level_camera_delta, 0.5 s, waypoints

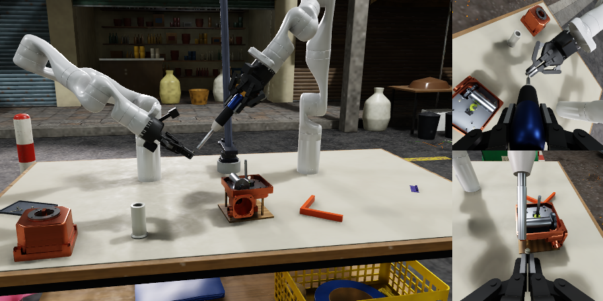R -124 317 1185, 80 59 13, 16 0 -99, 2. L 28 170 1216, -64 76 -12, -69 -49 52, 32. Camera 513, 0 25 97, 100 0 0

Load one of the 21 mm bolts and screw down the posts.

R510491509500500500498 L500499500500500500468
